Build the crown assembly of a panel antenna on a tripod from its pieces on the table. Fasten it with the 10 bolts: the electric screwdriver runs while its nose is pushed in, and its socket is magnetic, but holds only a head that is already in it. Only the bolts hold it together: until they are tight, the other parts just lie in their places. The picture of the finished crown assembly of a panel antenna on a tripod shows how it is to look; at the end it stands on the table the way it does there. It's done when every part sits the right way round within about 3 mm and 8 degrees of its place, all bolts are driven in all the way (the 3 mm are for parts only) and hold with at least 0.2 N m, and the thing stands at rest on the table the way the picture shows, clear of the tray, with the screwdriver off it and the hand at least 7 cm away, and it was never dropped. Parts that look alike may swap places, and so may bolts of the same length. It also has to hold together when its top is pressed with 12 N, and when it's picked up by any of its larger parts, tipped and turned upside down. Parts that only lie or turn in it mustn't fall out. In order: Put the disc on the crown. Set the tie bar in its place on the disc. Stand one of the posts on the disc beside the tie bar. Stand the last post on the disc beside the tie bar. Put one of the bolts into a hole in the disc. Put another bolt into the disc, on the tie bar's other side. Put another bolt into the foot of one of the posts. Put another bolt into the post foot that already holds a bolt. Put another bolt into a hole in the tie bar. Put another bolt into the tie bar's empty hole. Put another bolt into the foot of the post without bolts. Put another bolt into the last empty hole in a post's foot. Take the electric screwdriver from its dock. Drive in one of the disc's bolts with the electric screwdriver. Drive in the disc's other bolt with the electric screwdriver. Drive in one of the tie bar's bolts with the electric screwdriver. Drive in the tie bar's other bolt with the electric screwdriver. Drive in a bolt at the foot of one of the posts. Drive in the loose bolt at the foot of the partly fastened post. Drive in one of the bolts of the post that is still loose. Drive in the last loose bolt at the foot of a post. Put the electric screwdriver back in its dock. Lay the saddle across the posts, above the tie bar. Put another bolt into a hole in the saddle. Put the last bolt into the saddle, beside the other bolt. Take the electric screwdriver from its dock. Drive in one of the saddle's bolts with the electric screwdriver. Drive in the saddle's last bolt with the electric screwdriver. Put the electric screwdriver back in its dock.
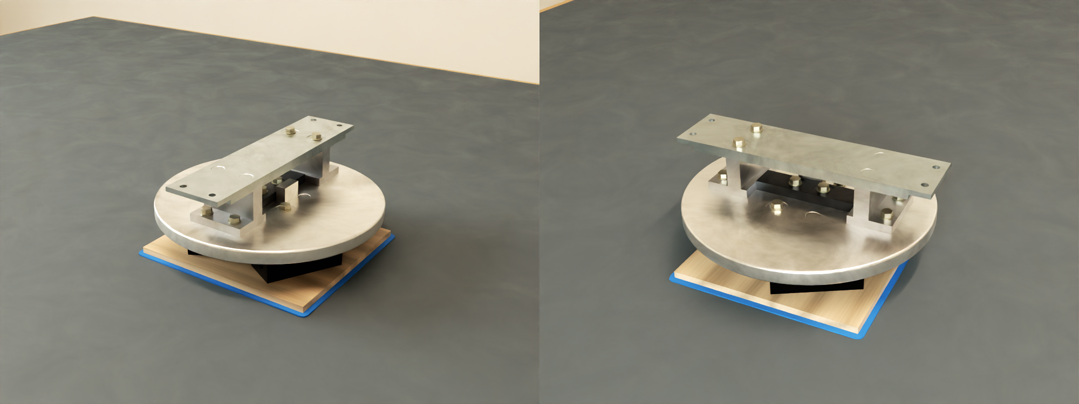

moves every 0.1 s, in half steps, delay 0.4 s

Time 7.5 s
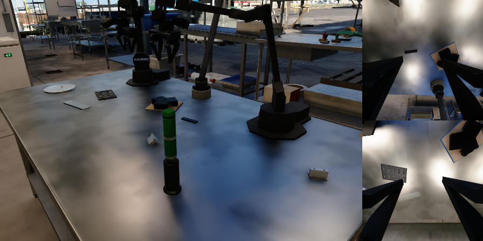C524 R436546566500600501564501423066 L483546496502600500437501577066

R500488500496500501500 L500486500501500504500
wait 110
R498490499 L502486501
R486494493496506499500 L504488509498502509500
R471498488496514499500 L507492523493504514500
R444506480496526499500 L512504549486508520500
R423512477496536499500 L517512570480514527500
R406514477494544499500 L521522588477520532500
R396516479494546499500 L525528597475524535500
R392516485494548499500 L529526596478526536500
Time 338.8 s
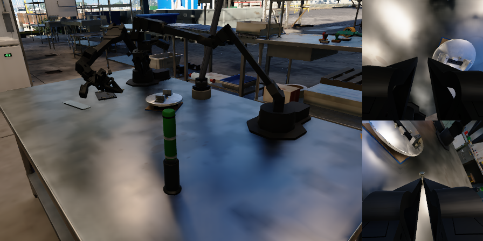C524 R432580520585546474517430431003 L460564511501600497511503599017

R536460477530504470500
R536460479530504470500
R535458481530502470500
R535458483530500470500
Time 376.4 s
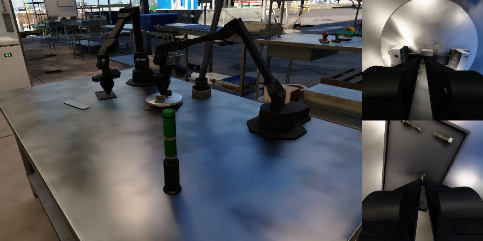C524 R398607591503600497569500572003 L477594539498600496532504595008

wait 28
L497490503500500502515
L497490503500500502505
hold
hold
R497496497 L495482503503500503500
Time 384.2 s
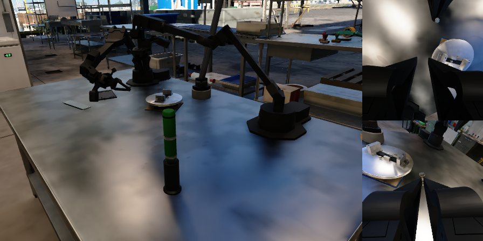C524 R442577517591535479494460409003 L460562511501600496510503599018

R556456483522494470500
R558456486511494479500
R555454491501496487500
R540460495
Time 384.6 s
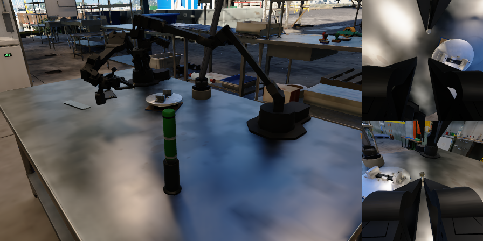C524 R447572513596521482487480403003 L460562511500600496510503599018

hold
hold
R500470498
hold
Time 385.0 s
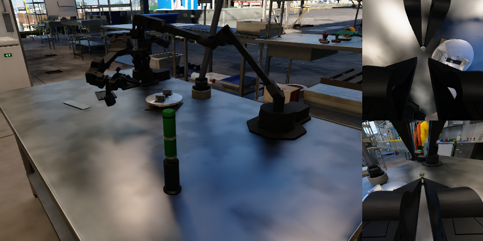C524 R456569511599510487488493401003 L460562511500600496510503599018

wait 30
L500482500
L500478500502500508500
L502478500502500510500
L502486501
L502482501
L502482501
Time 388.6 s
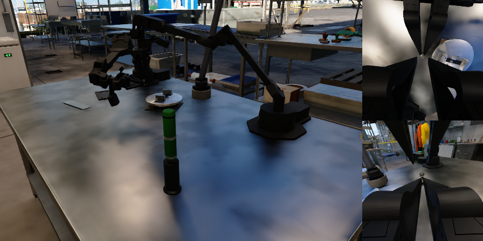C524 R458568511599509487488493401003 L460562511500600497510503599018

L502480501
hold
hold
hold
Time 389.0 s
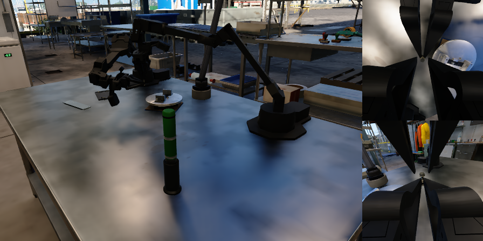C524 R458568511599509487488493401003 L460566511500600496510504599018

hold
hold
hold
hold
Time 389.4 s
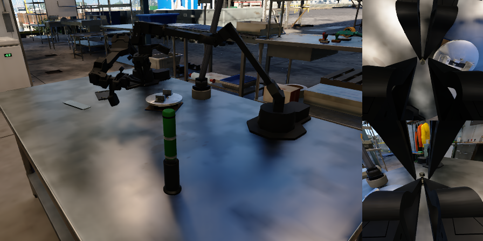C524 R458568511599509487488493401003 L460568511500600496510504599018

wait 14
L502460501502500510482
hold
hold
hold
hold
hold
hold
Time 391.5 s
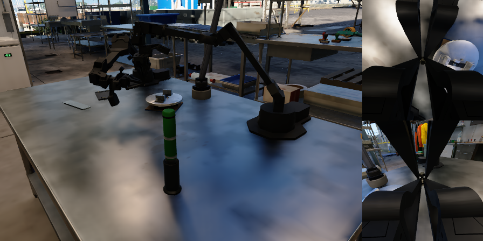C524 R458568511599509487488493401003 L460568511500600496510504599009

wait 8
R500470498494502499514
R500470498494502499513
hold
hold
hold
R488472501 L501458504502500508500
R472478503496500501500 L499458506501498506500
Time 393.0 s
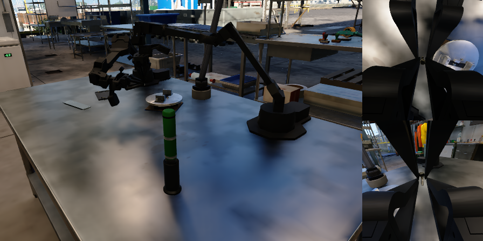C524 R458568510599509487487493401016 L460568511500600496510504599008

R452478507499502504500 L506458527503490505500
R435478511505506511500 L517470554504478507500
R433488514512510518500 L528496584506466507500
R446494513520514524500 L538516606506462507500
R461492516523516527500 L548524614506458507500
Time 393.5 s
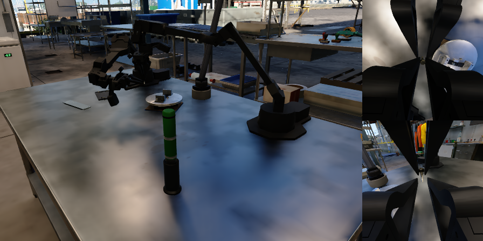C524 R457568511599509487488494401016 L460566511499600496510504599008

R471492517524518531503 L553522611508458508500
R472496521524518531500 L557520602508456508500
R467498524524520531495 L559518591508458508500
R461500528524520531500 L552518574506466507500
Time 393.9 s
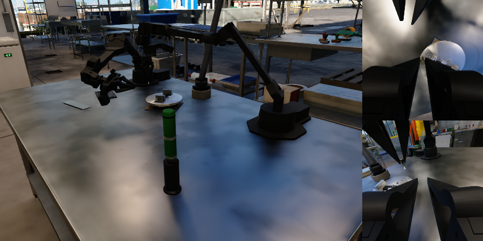C524 R447573513597520483482505402016 L464571523501600497489503599008

R458502531524522531500 L540514554506476507500
R455502535522522534500 L524520533505486505500
R453504538522522534500 L510530516503492503500
R450502543520522534500 L501522506502496501500
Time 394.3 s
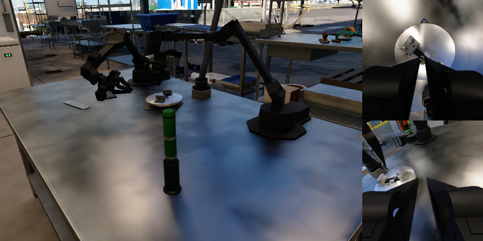C524 R443579516590538480471519406014 L474581539501600498463502593008

R449502545520522534503 L499510502
R444502550520522534500
R441502555519522537496
R438502558517524537500
